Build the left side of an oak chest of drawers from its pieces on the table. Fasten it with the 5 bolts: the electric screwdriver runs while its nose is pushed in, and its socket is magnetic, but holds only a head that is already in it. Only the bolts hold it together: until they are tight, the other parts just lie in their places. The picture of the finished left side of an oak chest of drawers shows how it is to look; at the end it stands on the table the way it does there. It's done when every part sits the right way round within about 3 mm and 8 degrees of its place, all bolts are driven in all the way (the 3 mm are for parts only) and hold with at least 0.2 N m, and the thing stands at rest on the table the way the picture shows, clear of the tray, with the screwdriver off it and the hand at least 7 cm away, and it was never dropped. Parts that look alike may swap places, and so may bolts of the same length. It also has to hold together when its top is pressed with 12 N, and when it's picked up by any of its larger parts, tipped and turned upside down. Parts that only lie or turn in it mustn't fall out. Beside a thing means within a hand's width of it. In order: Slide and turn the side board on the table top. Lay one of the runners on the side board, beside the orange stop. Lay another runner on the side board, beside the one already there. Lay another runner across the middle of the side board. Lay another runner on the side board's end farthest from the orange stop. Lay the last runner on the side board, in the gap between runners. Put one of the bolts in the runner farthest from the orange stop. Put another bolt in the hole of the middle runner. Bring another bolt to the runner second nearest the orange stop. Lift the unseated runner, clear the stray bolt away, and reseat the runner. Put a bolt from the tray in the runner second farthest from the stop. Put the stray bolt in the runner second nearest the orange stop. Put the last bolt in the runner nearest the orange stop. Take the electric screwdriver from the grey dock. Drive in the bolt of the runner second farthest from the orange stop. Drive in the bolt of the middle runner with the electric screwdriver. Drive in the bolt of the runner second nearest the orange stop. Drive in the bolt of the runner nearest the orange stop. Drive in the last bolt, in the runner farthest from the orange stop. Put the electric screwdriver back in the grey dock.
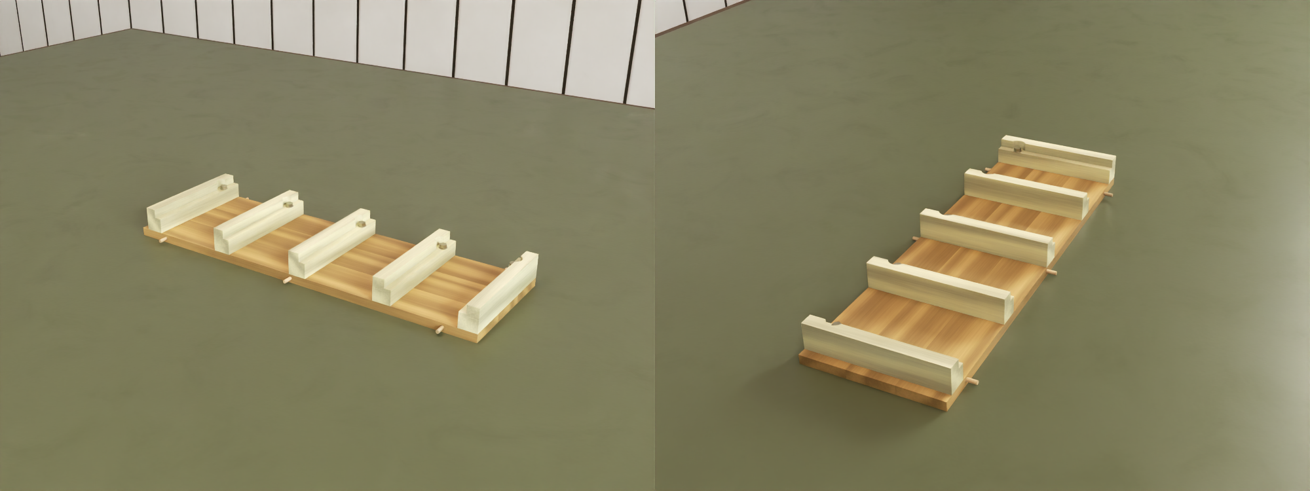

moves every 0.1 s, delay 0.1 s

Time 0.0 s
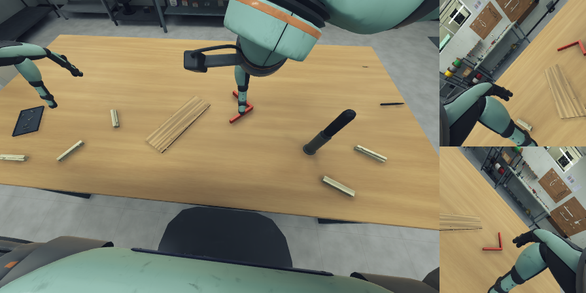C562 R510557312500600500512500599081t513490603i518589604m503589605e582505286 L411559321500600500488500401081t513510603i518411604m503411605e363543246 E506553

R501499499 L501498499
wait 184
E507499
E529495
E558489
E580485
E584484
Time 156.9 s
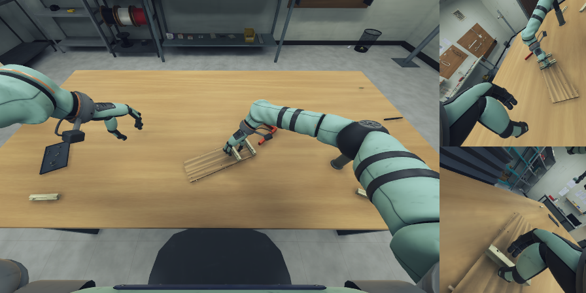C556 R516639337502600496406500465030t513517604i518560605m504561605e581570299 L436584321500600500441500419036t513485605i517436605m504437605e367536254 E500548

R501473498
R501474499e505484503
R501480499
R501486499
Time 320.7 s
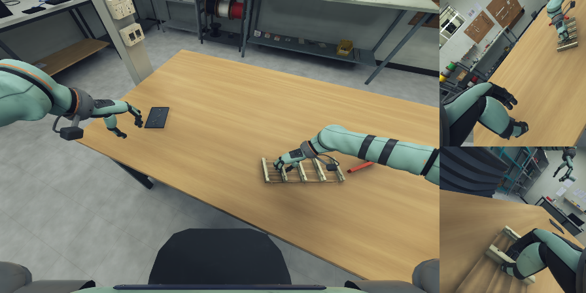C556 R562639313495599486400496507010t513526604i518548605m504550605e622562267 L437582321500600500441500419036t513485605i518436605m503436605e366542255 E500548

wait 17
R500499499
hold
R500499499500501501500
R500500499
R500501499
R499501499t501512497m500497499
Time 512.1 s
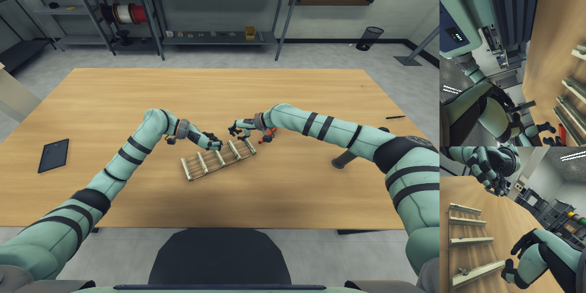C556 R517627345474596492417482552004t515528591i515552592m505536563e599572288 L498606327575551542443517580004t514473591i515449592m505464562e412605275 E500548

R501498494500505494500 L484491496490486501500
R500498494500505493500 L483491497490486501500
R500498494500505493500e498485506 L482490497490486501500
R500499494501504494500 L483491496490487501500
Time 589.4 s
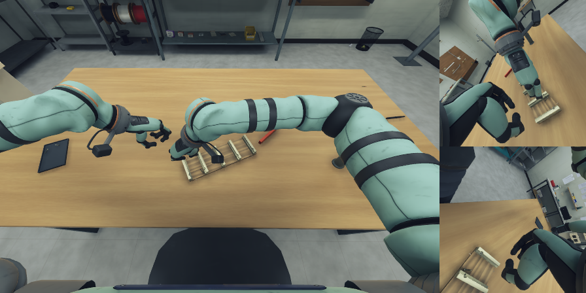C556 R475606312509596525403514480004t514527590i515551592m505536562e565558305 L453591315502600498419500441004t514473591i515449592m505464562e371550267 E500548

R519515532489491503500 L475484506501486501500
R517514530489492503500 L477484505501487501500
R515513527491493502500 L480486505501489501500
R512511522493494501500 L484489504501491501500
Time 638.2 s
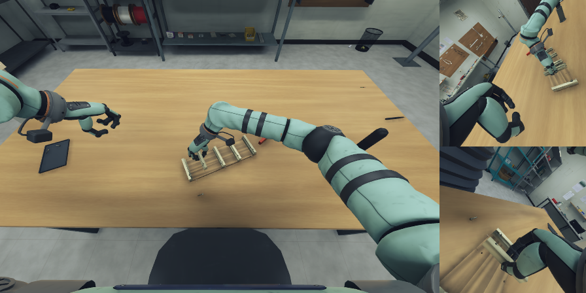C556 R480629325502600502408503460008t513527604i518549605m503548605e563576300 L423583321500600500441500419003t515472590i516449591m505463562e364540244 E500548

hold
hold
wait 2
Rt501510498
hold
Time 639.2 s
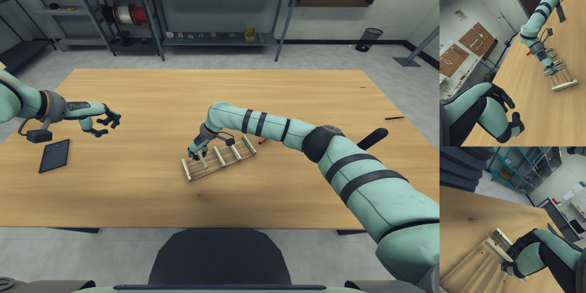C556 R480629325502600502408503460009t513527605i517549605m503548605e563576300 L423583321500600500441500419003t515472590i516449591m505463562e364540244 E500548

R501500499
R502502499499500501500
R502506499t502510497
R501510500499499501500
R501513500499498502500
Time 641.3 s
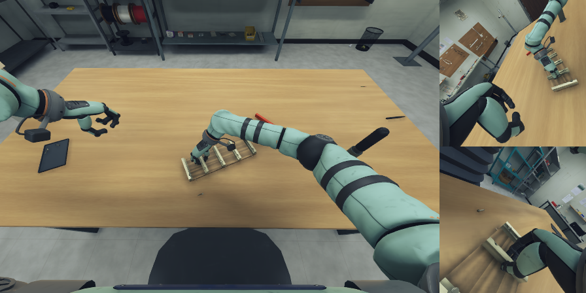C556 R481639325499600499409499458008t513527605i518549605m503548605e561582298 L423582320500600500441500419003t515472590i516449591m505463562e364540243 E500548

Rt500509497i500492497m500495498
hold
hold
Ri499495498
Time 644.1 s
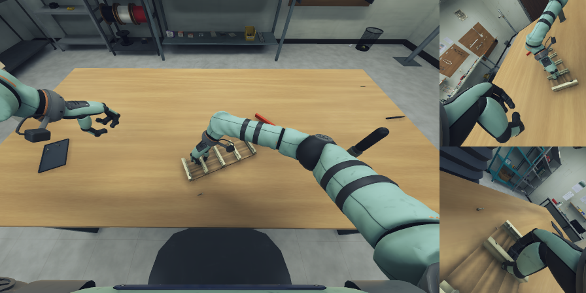C556 R481640325501600500408501460004t513529604i517545604m503546605e561582298 L422582321500600500441500419003t515472590i516449591m505463562e364540244 E500548

hold
hold
hold
hold
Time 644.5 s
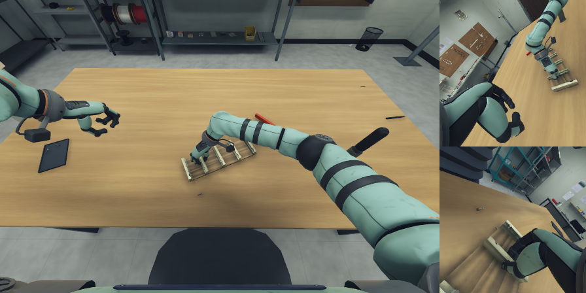C556 R481640325501600500408501460004t513529604i517545604m503546605e561582298 L422582321500600500441500419003t515472590i516449591m505463562e364540244 E500548

hold
hold
Rt500505498i500498499m500498499
Rt500499500i500499500m500499500
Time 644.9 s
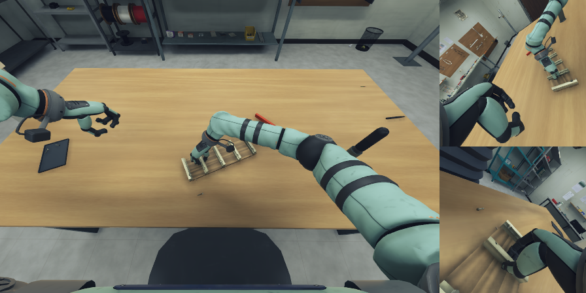C556 R481640325501600500408501460004t513529604i517545604m503546605e561582298 L422582321500600500441500419003t515472590i516449591m505463562e364540244 E500548

Ri500501500m500501500
Rt500499500i500502500m500502500
R501500499t500498500i500503500m500503500
Rt500497500i500503500m500504500
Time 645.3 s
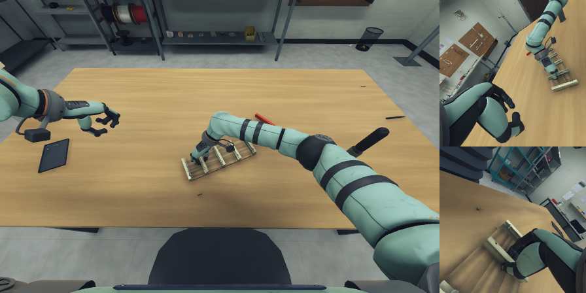C556 R481640325501600500408501460007t513527604i517547604m503547605e561582298 L422582320500600500441500419003t515472590i516449591m505463562e364540243 E500548

Rt500491500i500509501m500512500
Rt500488500i500511501m500515500
Rt500488500i500510501m501514500
Rt500496500i500508501
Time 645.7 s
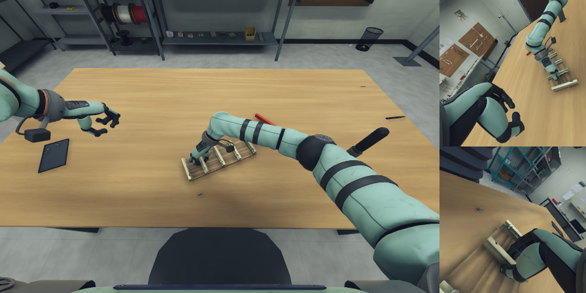C556 R481640325501600500408501460022t513520604i517553605m503556605e561582298 L422582320500600500441500419003t515472590i516449591m505463562e364540243 E500548

Rt500501501i501507501
Ri501506501m500500501
R500497499t500502500m500498500
R501494499t500505499i500499500m499500500
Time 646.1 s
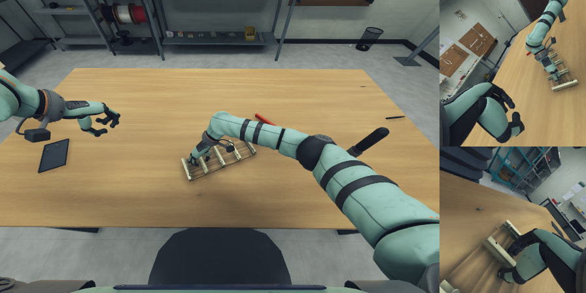C556 R481640325501600500408501460034t513516605i518561606m504564605e560582298 L422582321500600500441500419003t515472590i516449591m505463562e364540243 E500548

R501488500t500501500i500499500m500497500
R500480500
R500474500t500499500
R501473500m500499500
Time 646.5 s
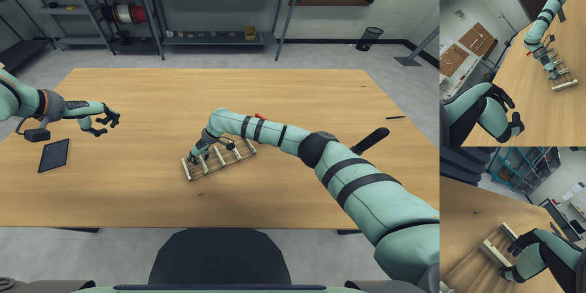C556 R481635325501600500408501460030t513518605i518561606m504562605e562579299 L423582320500600500441500419003t515472590i516449591m505463562e364540243 E500548

R501476499
R501482499
R501489499
hold
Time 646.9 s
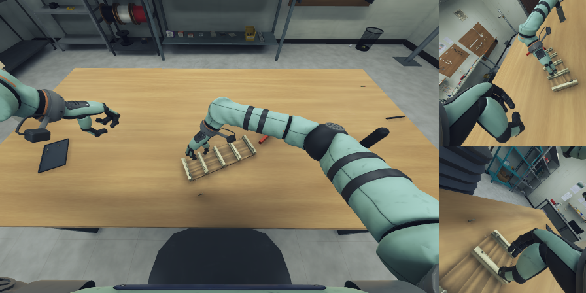C556 R481625325501600500408501460030t513518604i518561606m504561605e563574301 L422582320500600500441500419003t515472590i516449591m505463562e364540243 E500548

hold
hold
hold
hold
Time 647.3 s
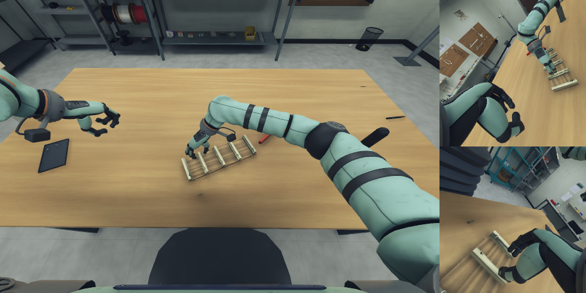C556 R481625325501600500408501460030t513518604i518561606m504561605e564574301 L423582320500600500441500419003t515472590i516449591m505463562e364540243 E500548

hold
hold
hold
hold
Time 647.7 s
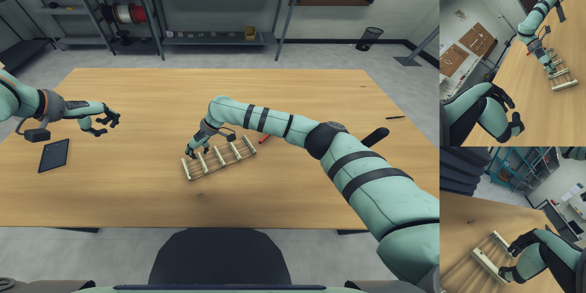C556 R481625325501600500408501460030t513518604i518561606m504561605e564574301 L422582320500600500441500419003t515472590i516449591m505463562e364540243 E500548

hold
hold
hold
hold
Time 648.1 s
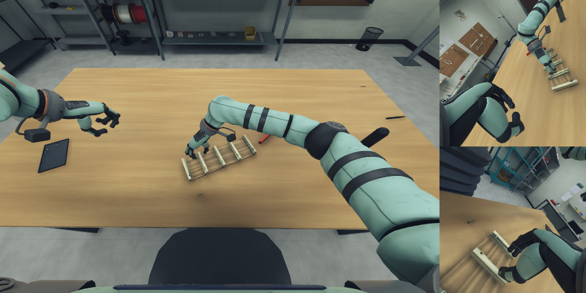C556 R481625325501600500408501460030t513518604i518561606m504561605e564574301 L422582320500600500441500419003t515472590i516449591m505463562e364540243 E500548

hold
hold
hold
hold
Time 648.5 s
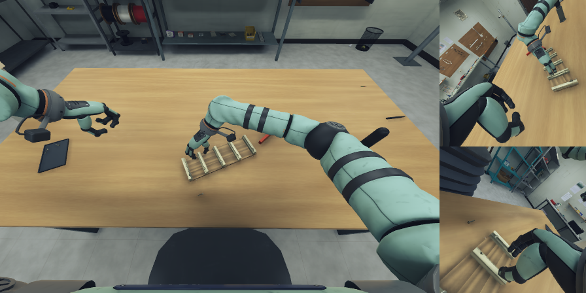C556 R481625325501600500408501460030t513518604i518561606m504561605e564574301 L422582320500600500441500419003t515472590i516449591m505463562e364540243 E500548

hold
hold
hold
hold
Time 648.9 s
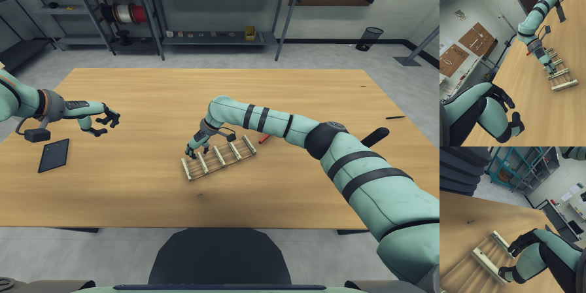C556 R481625325501600500408501460030t513518604i518561606m504561605e564574301 L422582320500600500441500419003t515472590i516449591m505463562e364540243 E500548

hold
hold
hold
hold
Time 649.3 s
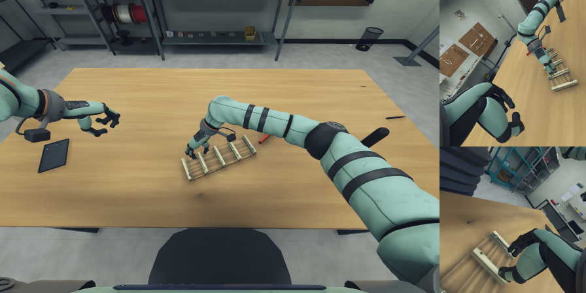C556 R481625325501600500408501460030t513518604i518561606m504561605e564574301 L422582320500600500441500419003t515472590i516449591m505463562e364540243 E500548

hold
hold
hold
hold
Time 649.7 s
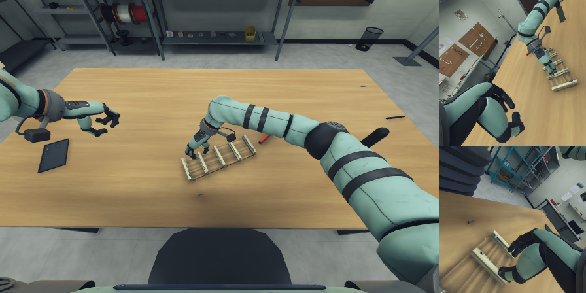C556 R481625325501600500408501460030t513518604i518561606m504561605e564574301 L422582320500600500441500419003t515472590i516449591m505463562e364540243 E500548

hold
hold
hold
hold
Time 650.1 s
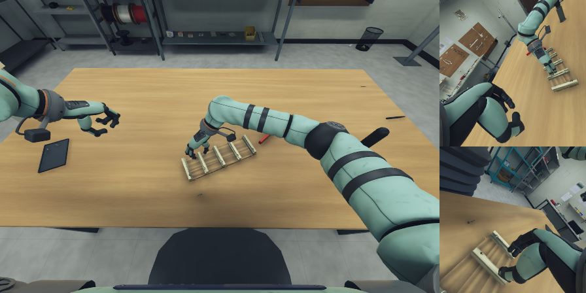C556 R481625325501600500408501460030t513518604i518561606m504561605e564574301 L422582320500600500441500419003t515472590i516449591m505463562e364540243 E500548

hold
hold
hold
hold
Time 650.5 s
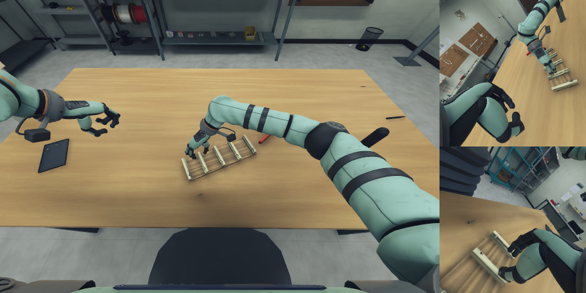C556 R481625325501600500408501460030t513518604i518561606m504561605e564574301 L422582320500600500441500419003t515472590i516449591m505463562e364540243 E500548

hold
hold
hold
hold
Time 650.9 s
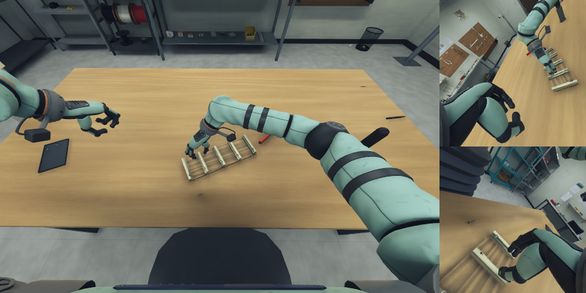C556 R481625325501600500408501460030t513518604i518561606m504561605e564574301 L422582320500600500441500419003t515472590i516449591m505463562e364540243 E500548

hold
hold
hold
hold
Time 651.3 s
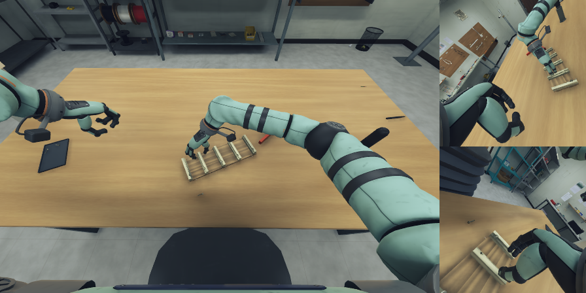C556 R481625325501600500408501460030t513518604i518561606m504561605e564574301 L422582320500600500441500419003t515472590i516449591m505463562e364540243 E500548

hold
hold
hold
hold
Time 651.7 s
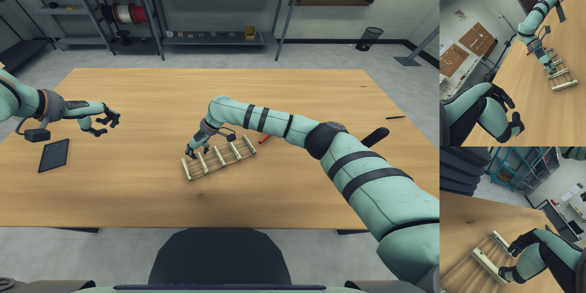C556 R481625325501600500408501460030t513518604i518561606m504561605e564574301 L422582320500600500441500419003t515472590i516449591m505463562e364540243 E500548

hold
hold
hold
hold
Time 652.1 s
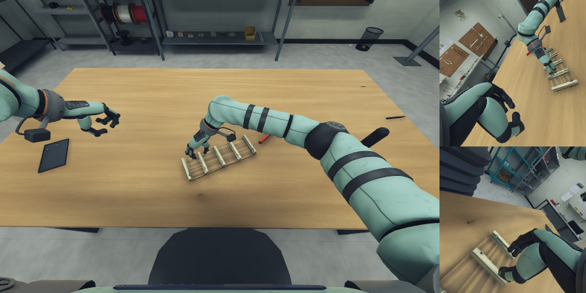C556 R481625325501600500408501460030t513518604i518561606m504561605e564574301 L422582320500600500441500419003t515472590i516449591m505463562e364540243 E500548

hold
hold
hold
hold
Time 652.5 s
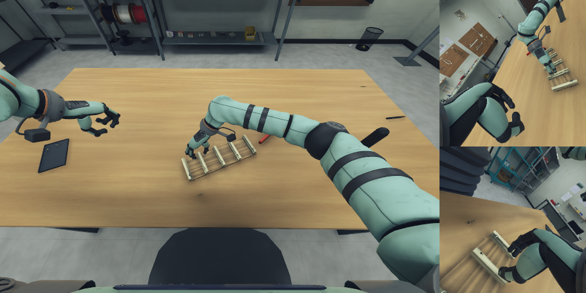C556 R481625325501600500408501460030t513518604i518561606m504561605e564574301 L422582320500600500441500419003t515472590i516449591m505463562e364540243 E500548

hold
hold
hold
hold
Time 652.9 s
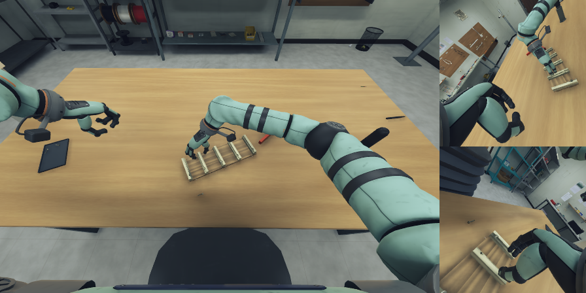C556 R481625325501600500408501460030t513518604i518561606m504561605e564574301 L422582320500600500441500419003t515472590i516449591m505463562e364540243 E500548

hold
hold
hold
hold
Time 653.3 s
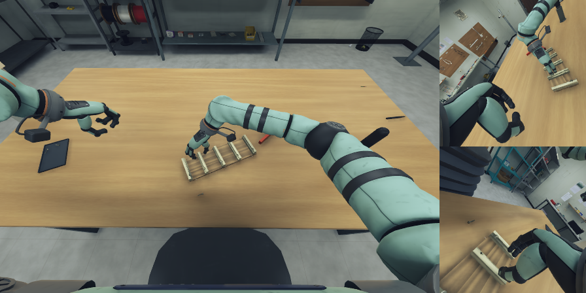C556 R481625325501600500408501460030t513518604i518561606m504561605e564574301 L422582320500600500441500419003t515472590i516449591m505463562e364540243 E500548

hold
hold
hold
hold
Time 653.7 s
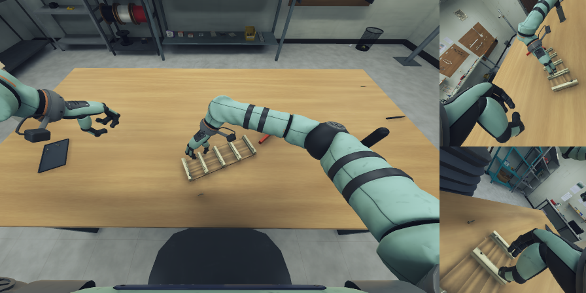C556 R481625325501600500408501460030t513518604i518561606m504561605e564574301 L422582320500600500441500419003t515472590i516449591m505463562e364540243 E500548

hold
hold
hold
hold
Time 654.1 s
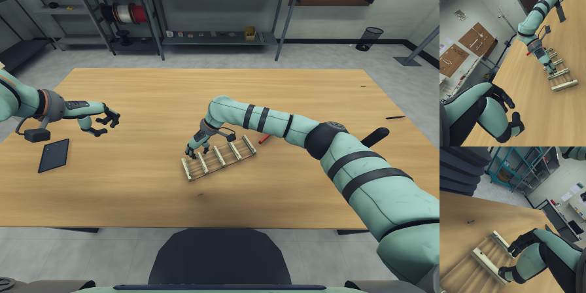C556 R481625325501600500408501460030t513518604i518561606m504561605e564574301 L422582320500600500441500419003t515472590i516449591m505463562e364540243 E500548

hold
hold
hold
hold
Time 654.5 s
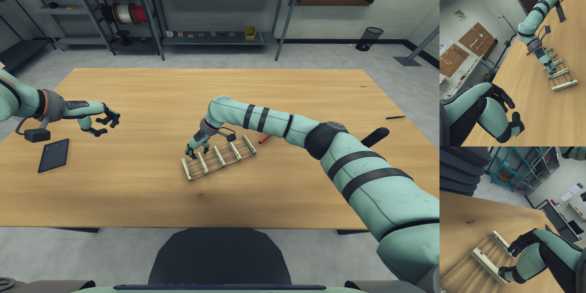C556 R481625325501600500408501460030t513518604i518561606m504561605e564574301 L422582320500600500441500419003t515472590i516449591m505463562e364540243 E500548

Rt500499500
Rt500494501i499507501m500492496
Rt500487502i497516501m500480483
Rt500478500i496524499m501478469
